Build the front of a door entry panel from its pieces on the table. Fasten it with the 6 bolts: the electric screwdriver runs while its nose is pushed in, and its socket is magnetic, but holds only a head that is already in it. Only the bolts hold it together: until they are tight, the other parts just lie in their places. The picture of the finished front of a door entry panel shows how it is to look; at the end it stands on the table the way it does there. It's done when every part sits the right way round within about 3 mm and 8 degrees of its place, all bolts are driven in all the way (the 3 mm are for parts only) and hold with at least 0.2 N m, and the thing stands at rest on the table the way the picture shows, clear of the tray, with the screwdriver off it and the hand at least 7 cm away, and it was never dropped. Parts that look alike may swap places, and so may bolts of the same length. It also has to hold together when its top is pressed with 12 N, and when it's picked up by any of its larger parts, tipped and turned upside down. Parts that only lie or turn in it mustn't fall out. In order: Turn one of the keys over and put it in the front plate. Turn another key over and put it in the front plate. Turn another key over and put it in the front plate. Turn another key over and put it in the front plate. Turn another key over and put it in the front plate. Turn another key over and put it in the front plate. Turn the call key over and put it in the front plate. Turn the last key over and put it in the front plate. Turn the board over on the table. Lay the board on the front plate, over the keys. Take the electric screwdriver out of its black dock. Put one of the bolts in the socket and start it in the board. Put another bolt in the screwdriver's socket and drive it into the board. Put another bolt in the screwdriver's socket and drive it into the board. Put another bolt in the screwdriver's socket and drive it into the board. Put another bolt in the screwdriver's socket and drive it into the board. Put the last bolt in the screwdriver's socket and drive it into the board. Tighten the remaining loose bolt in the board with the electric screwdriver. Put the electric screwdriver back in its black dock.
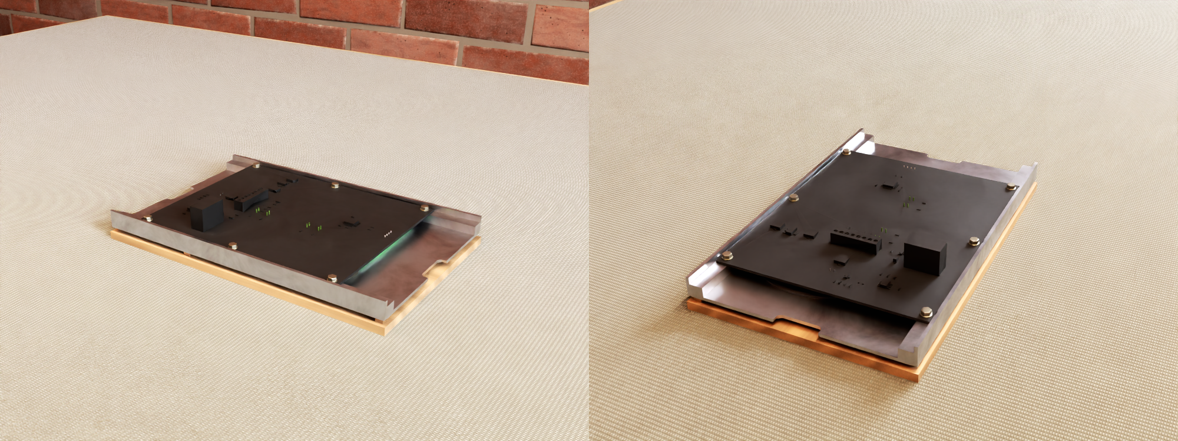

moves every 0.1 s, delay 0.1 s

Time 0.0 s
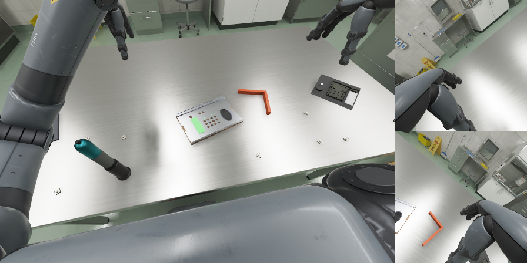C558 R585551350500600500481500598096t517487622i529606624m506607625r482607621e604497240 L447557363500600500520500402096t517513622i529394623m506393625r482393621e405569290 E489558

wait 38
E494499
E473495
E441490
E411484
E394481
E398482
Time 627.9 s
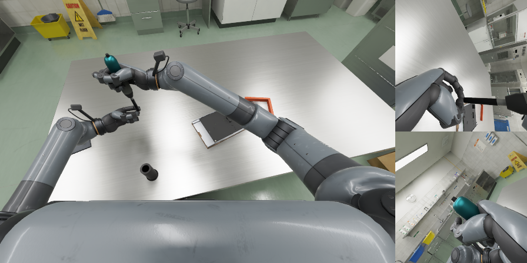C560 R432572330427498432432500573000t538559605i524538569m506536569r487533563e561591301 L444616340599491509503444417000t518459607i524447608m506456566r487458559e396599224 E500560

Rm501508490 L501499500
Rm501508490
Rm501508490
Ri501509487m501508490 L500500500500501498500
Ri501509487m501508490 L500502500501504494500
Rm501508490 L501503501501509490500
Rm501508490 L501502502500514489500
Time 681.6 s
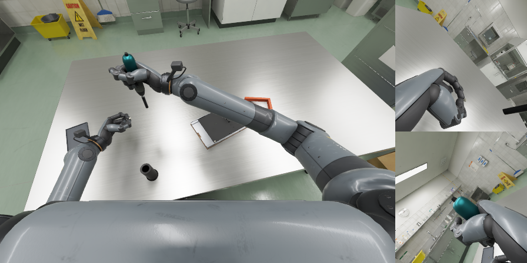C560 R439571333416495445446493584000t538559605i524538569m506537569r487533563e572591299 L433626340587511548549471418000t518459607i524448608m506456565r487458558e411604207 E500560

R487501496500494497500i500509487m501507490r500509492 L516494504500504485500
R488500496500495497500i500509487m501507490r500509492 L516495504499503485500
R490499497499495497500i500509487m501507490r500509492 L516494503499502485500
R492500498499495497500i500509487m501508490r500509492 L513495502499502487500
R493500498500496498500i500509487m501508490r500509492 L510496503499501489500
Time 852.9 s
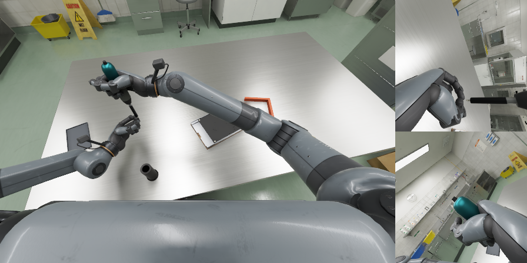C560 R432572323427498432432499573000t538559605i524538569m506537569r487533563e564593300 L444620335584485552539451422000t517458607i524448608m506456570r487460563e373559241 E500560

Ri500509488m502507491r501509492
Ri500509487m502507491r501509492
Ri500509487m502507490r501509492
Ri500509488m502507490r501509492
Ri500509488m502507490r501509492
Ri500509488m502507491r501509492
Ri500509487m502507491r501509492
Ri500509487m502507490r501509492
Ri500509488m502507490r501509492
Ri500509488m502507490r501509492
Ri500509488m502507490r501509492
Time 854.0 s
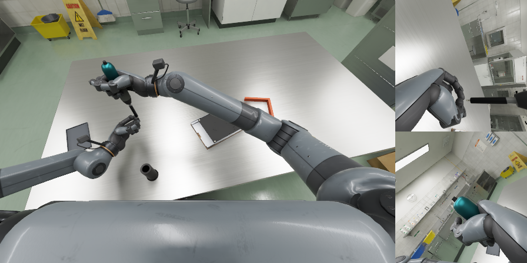C560 R432572323427498432432499573000t538559605i524538569m506537569r487533563e564593300 L444620335584485552539451422000t517458607i524448608m506456570r487460563e373559241 E500560

Ri500509487m502507491r501509493
Ri500509487m502507491r501509493
Ri500509488m502507490r501509492
Ri500509488m502507490r501509492
Ri500509487m502507490r501509492
Ri500509487m502507490r501509492
Ri500509488m502507490r501509492
Ri500509488m502507490r501509492
Ri500509488m502507490r501509492
Ri500509487m502507490r501509492 L500501499t500501500i500499500m500500501
Ri500509487m502507490r501509492 L500503499t500504501i500496501m500500503r500500502
R509502502500503501500i500509488m502507491r501509492 L497505498t500507501i500494501m500500504r500500503
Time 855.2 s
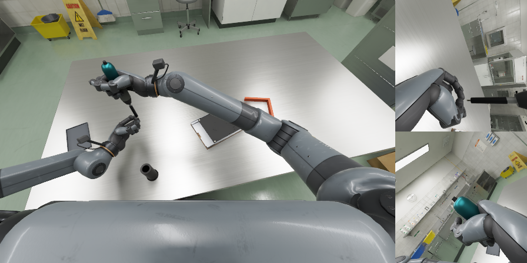C560 R432572323427498432432499573000t538559605i524538569m506537569r487533563e564593300 L444620334584485552539451422000t517459607i525447608m506456571r487460563e373560241 E500560

R521505505498507503500i500509488m502507491r501509492 L492506495t500507501i500494501r500500503
R533511506497511505500i500509488m502507491r501509492 L494507495501501504500m500500502r500500502
R541517506496513506500i500509487m502507490r501509492 L502507498504502509500t500502500
R547521506496513506500i500509487m502507490r501509492 L515506504506503515500
R549521507496513505500i500509488m502507490r501509492 L526506509508505520500
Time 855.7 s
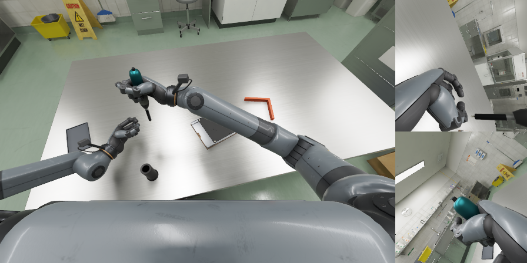C560 R450579328415488448448498585000t538559605i524538569m506537569r487533563e580601287 L444624334587493549543460419001t517466608i525441609m506456575r487460567e374562241 E500560

R549520507496512504500i500509488m502507491r501509493 L536507512510508523500
R549518506497510504500i500509488m502507491r501509493 L543507514511509525500
R551516504498508503500i500509488m502507491r501509493 L547507514510510524500
R553513503498507502500i500508488m502507491r501509492 L549506513509511523500
R553511503498507502500i500508488m502507490r501509492 L550505513509512522500
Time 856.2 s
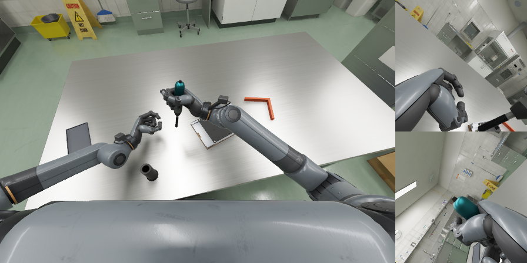C560 R477589331408480467466502594000t538559604i524538569m506537569r487534563e593607262 L467630341590525535537494407001t517466608i525441609m506456575r487460567e380581244 E500560

R553510503499506501500i500508488m502507490r501509492 L551505512509513521500
R553509503500505500500i500509488m502507491r501509492 L551506511509514519500
R553508504500504500500i500509488m502507491r501509492e508498468 L552506510510514517500
R552508503500503500500i500509488m502507491r501509492 L552506510510514516500
R552508501500502499500i500508488m502507491r501509493 L552506509510515516500
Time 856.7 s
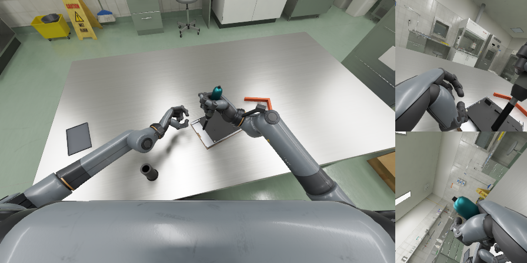C560 R505594334405479477476503597000t538559604i524538569m506537568r487533563e598608242 L495634346584550519510520403001t517466608i525441609m506456575r487460567e396600253 E500560

R548506500501501499500i500508488m502507491r501509493 L551505509511516515500
R541504501501501499500i500508488m502507491r501509493 L550504508512517513500
R532504501i500508488m502507491r501509492e505496492 L544504506511516511500
R525504501i500508488m502507491r501509492 L536502505510514509500
R518506500i500508488m502507491r501509492 L526501503509512507500
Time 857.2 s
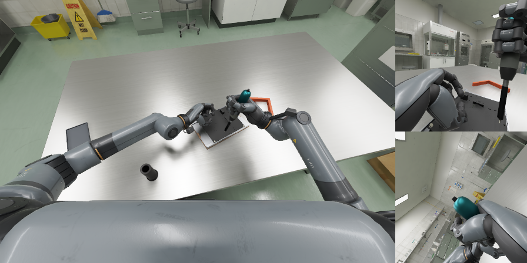C560 R527598334404480479478503597000t538559604i524538569m506537568r487534563e601605234 L522637350574567507473540412001t517466608i525441609m506456575r487460567e405595280 E500560

R512507499i500508488m502507491r501509492 L518500501508510505500
R506505499501500499500i500508488m502507491r501509492 L510501500507508504500
Ri500509488m502507491r501509492 L506500500505506503500
Ri500509488m502507491r501509492 L502499500503504501500
Ri500508488m502507491r501509492
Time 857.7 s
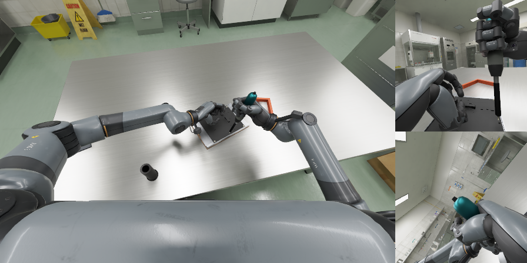C560 R529600334404480479478503597000t538559604i524538569m506537568r487534563e600606233 L526637351571570506461546421001t517466608i525441609m506456575r487460567e409583294 E500560

Ri500508488m502507491r501509492
Ri500508488m502507491r501509493
Ri500508488m502507491r501509493
Ri500508488m502507491r501509492
Ri500508488m502507491r501509492
Ri500508488m502507491r501509492
Ri500509488m502507491r501509492
Ri500509488m502507491r501509492
R500500499i500508488m502507491r501509492
Ri500508488m502507491r501509492
Ri500508488m502507491r501509492
